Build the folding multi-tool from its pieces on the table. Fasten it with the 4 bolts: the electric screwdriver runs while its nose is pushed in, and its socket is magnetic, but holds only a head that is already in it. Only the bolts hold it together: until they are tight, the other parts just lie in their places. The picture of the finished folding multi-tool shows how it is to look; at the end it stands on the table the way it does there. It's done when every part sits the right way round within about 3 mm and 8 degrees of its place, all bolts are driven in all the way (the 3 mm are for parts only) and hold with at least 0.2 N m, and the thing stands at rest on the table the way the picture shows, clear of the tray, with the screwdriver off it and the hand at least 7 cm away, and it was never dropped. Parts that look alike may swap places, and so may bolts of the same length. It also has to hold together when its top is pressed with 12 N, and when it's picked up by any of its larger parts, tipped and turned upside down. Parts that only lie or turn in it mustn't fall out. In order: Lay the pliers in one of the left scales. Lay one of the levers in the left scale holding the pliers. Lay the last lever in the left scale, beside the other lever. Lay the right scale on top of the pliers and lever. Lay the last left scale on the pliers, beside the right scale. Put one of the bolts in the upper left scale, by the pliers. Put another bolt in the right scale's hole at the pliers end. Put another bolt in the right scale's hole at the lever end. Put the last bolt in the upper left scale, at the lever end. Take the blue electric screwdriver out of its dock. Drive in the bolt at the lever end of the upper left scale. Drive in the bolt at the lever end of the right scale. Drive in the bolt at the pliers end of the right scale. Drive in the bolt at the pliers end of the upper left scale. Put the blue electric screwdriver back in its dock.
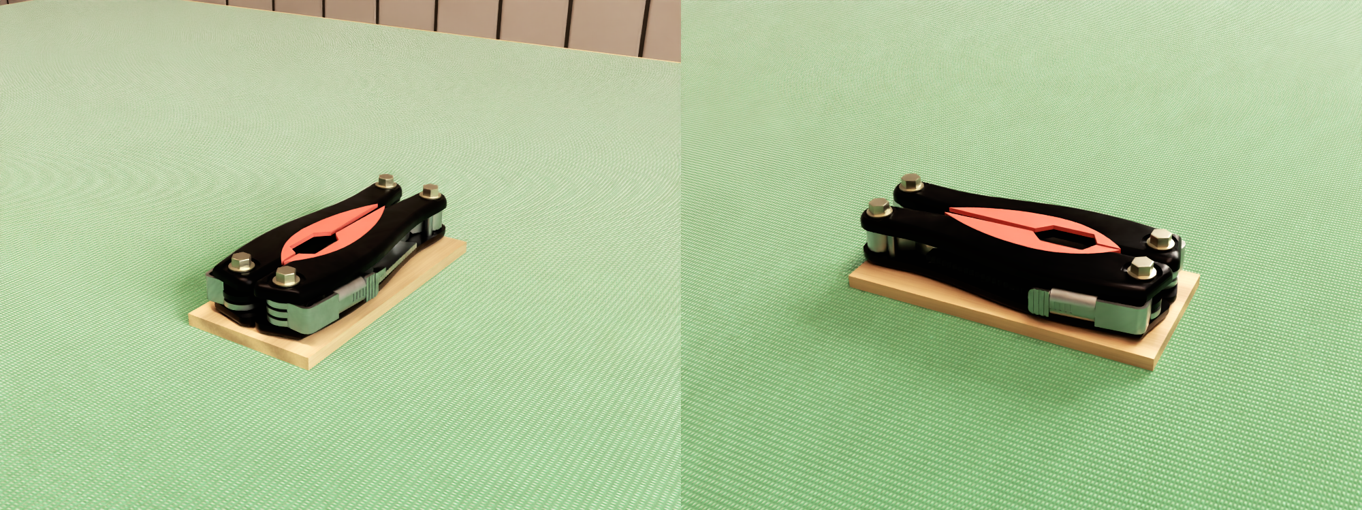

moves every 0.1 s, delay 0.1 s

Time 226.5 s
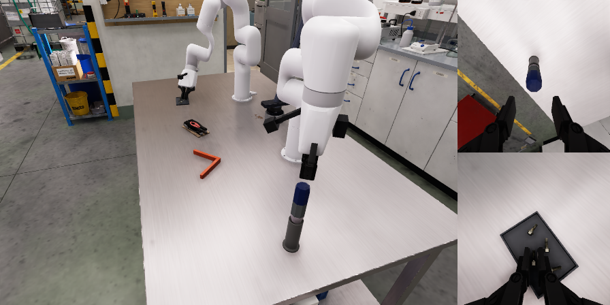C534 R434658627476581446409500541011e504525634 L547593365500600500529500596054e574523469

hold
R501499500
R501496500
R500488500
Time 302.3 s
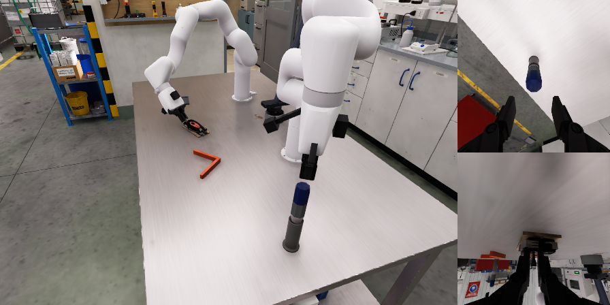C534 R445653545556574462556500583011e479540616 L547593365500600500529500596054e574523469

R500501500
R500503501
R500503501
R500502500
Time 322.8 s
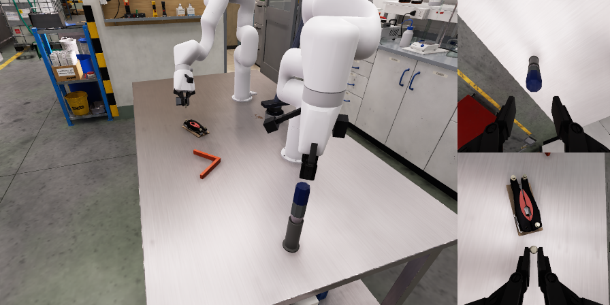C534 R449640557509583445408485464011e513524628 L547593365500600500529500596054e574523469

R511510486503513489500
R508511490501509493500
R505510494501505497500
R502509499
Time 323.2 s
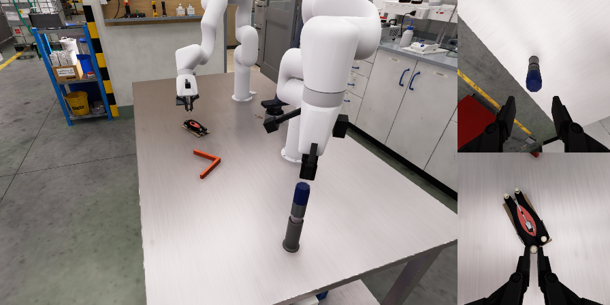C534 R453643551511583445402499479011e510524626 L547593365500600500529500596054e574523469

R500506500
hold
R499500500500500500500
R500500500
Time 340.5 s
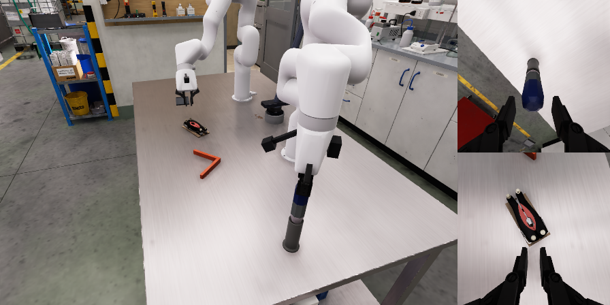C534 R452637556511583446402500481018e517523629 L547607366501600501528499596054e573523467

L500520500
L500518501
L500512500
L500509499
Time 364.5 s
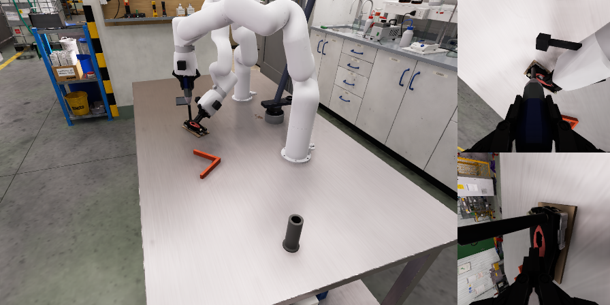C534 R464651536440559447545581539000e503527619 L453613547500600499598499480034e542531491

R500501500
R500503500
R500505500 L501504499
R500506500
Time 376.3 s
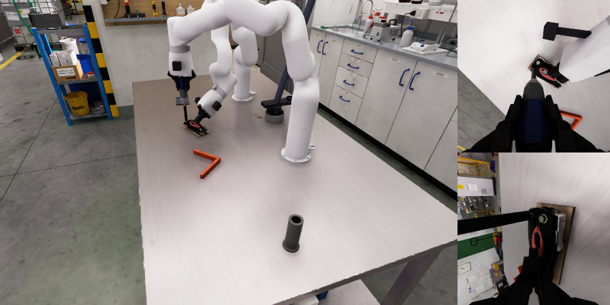C534 R464652536440559447545581539000e503528618 L449612543500600499598500480034e541532491

hold
hold
hold
hold
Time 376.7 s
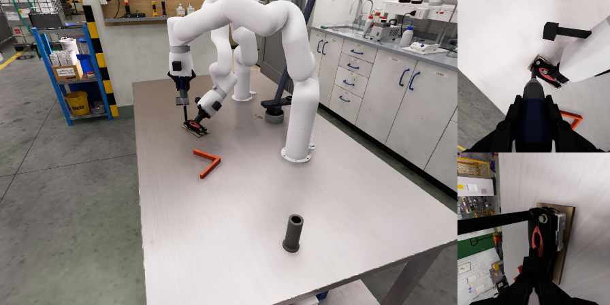C534 R464652536440559447545581539000e503528618 L449612543500600499598500480034e541532491

R500501500
R500504500 L500504500
R500506500 L500505500
R500507500
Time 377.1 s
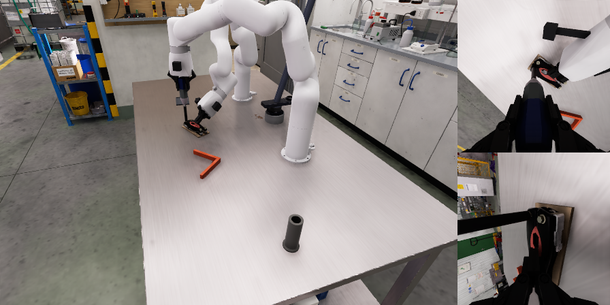C534 R463653536440559447545581539000e502528618 L449613543500600499598500480034e540532491

R501507500
L501505500
hold
R500506500
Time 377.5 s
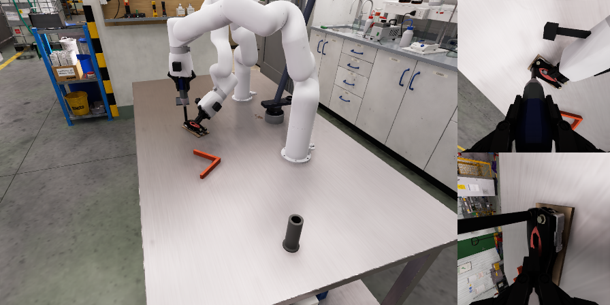C534 R463653536439558446544581538000e501528618 L449613543500600499598500480034e540532491

R500505500
L500505500
hold
hold
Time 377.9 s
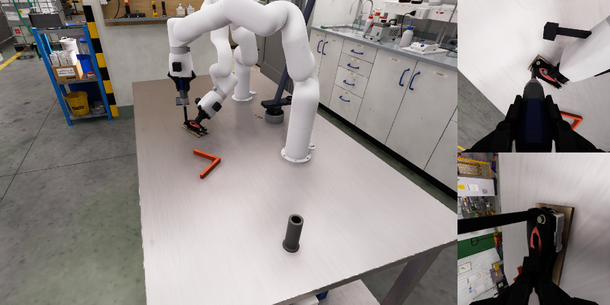C534 R463653536439558446544581539000e501528618 L449613543500600499598500480034e540532491

L501504500
L501505500
hold
hold
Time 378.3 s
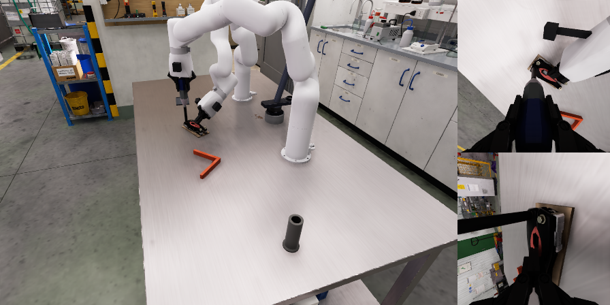C534 R463653536439558446544581539000e501528618 L449613543500600499598500480034e540532491

L501505500
hold
L501505500
hold
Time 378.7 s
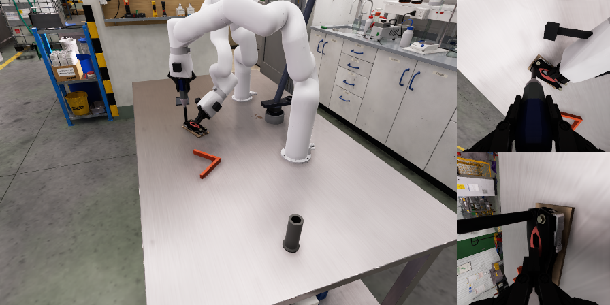C534 R463653536439558446544581539000e501528618 L449614543500600499598500481034e540532491

L501505500
hold
hold
L500506500
hold
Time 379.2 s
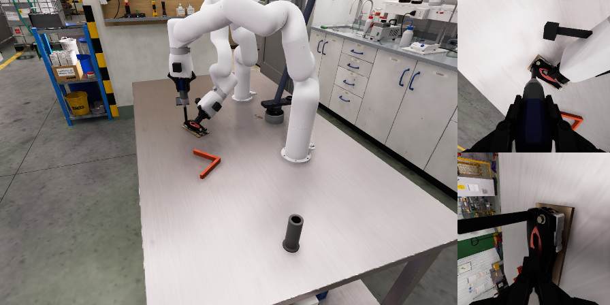C534 R463653536439558446544581538000e501528618 L449614543500600499598500480034e540532491

hold
L501505500
hold
hold
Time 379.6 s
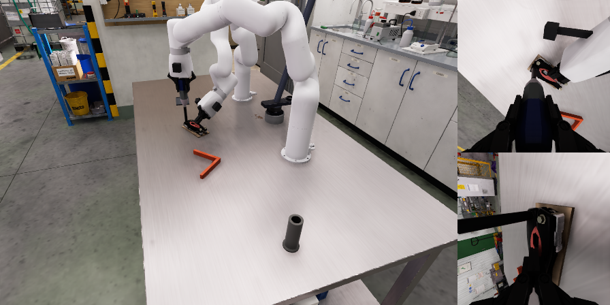C534 R463653536439558446544581538000e501528618 L449614543500600499598500480034e540532492

Re498502496 Le502500504
hold
hold
hold
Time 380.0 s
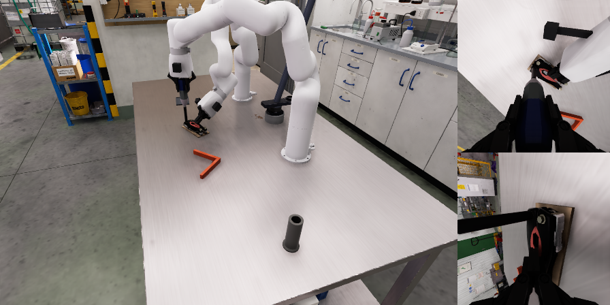C534 R463653536439558446544581538000e502528617 L449614543500600499598500480034e541532493

L500504500
L500503500
L501501500
L501499500
L500495500
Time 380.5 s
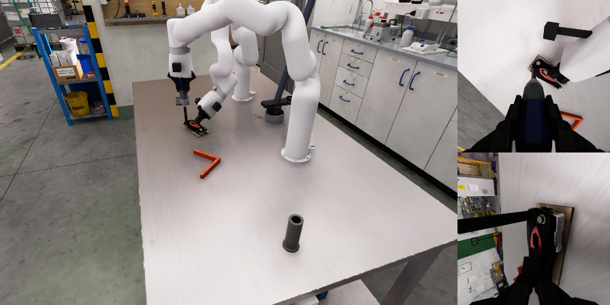C534 R463653536439558446544581538000e502528617 L449613543500600499598500480034e541532493

L500492500
L500485499
L500480498
L502482495
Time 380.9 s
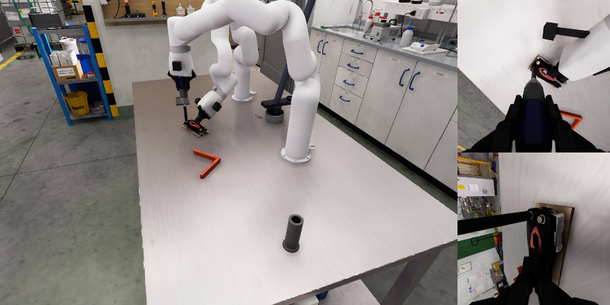C534 R463653536439558446544581538000e502528617 L449611543500600500598500480034e542531492

L505487489
R501503500 L507486482
R501501500 L510488477
R501499500 L515493475
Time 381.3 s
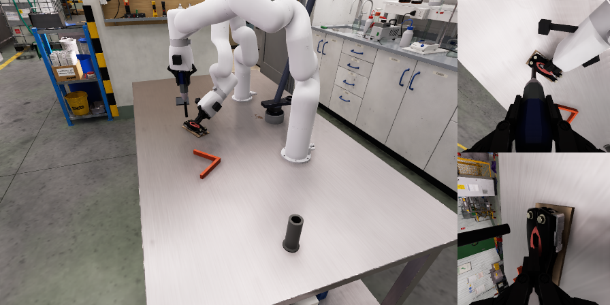C534 R463653536439559447544581539000e502528617 L451604537500600500598500480034e548528489

R501498500 L519497475
R500498500 L523499473
L525502475
L524504481
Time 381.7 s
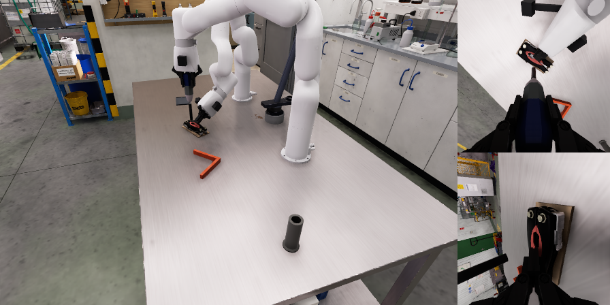C534 R464652536440559447545581539000e503528618 L459603527500600500598500480034e556525485

L521507486
L513507490
L508506495
L503504498
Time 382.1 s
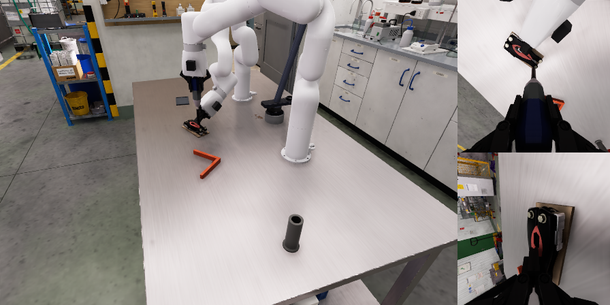C534 R464652536440559447545581539000e503528618 L468606520500600500598500480034e566523483

L501501500
hold
hold
hold
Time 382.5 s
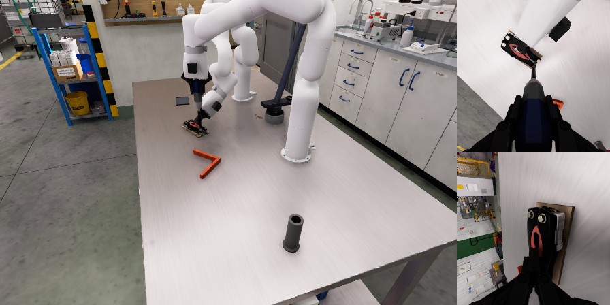C534 R464652536440559447545581539000e503528618 L469607520500600500598500480034e566523482

hold
hold
L500499500
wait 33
L500500500
L500502500
L500504500
L500504500
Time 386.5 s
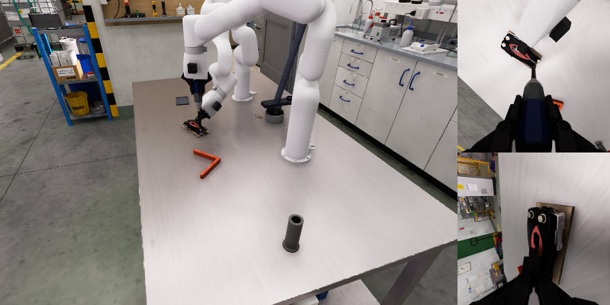C534 R464652536440559447545581539000e503528618 L468608520500600500598500480034e566523482

L500502500
hold
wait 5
L500500500
L500502500
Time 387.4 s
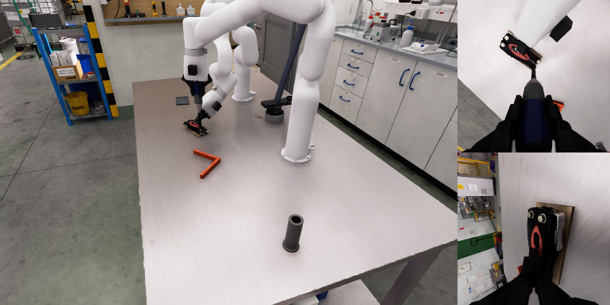C534 R464652536440559447545581539000e503528618 L469610520500600500598500480034e566523483

L500503500
L500503500
L500503500
L500504500
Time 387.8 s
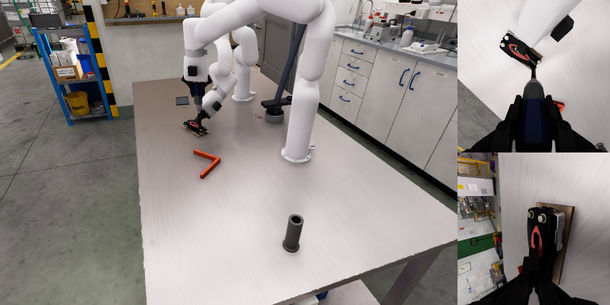C534 R464652536440559447545581539000e503528618 L468610520500600500598500480034e565523483

L501505500
hold
L501505499
hold
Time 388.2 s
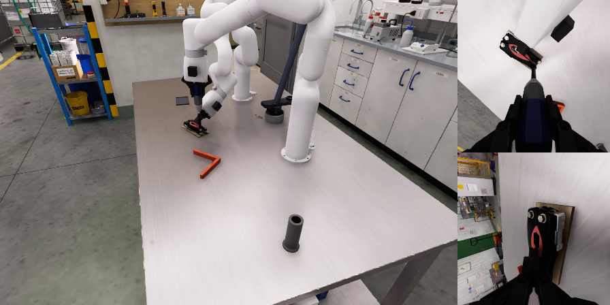C534 R464652536440559447545581539000e503528618 L468611520500600500598500480034e565523483

hold
L500504499
L500505500
hold
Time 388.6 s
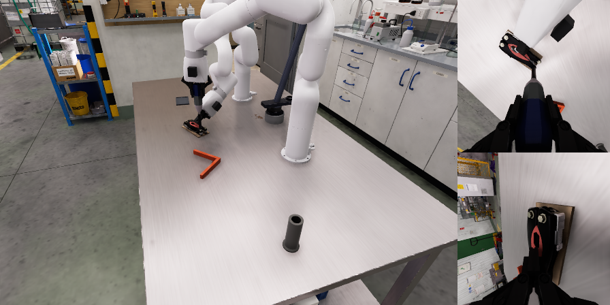C534 R464652536440559447545581539000e503528618 L468612519500600500598499480034e565523483

L500503500
L501504500
L500504500
hold
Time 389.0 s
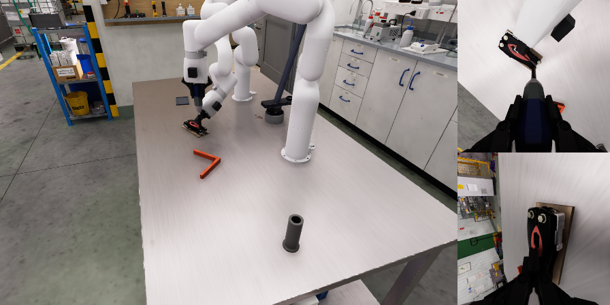C534 R464652536440559447545581539000e503528618 L468612520501600499598499480034e565523483

hold
hold
hold
hold
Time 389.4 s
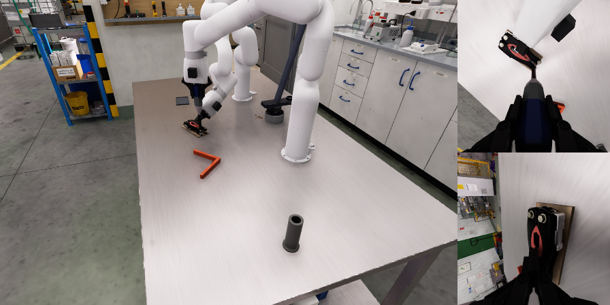C534 R464652536440559447545581539000e503528618 L468612520501600499598499480034e565523483

hold
hold
L501503500
R500502500
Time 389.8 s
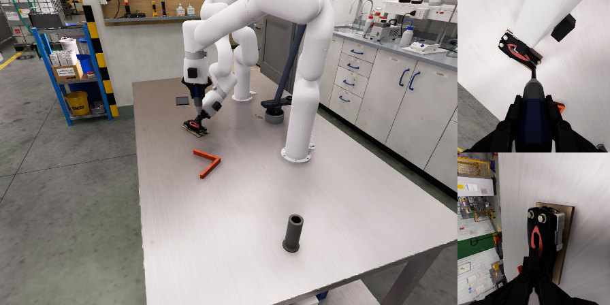C534 R464652536440559447545581539000e503528618 L468612520501600499598499480034e565523483

R500505500 L501504500
R500506500
R500507500 L500504500
L500504500
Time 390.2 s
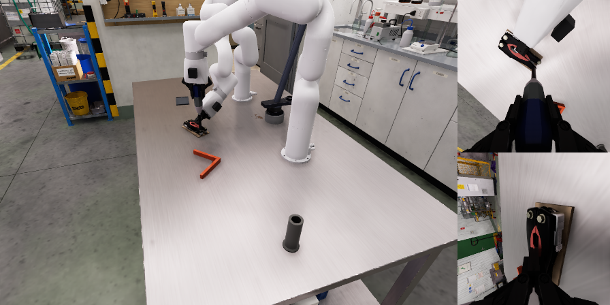C534 R464653536439559446544581539000e502528617 L468613520500600499598499480034e565523483

R500506501
L501504500
L501505500
R500505501
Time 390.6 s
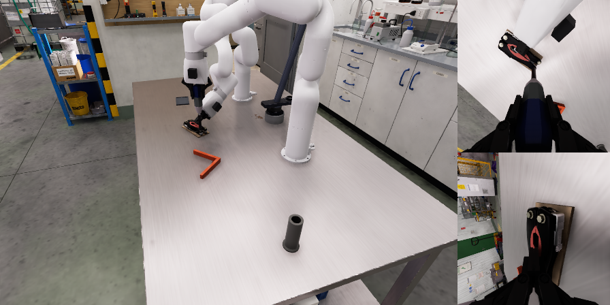C534 R464653536439558446544581538000e502528617 L468613520501600499598499480034e564523483

hold
hold
hold
R500506501 L500504499
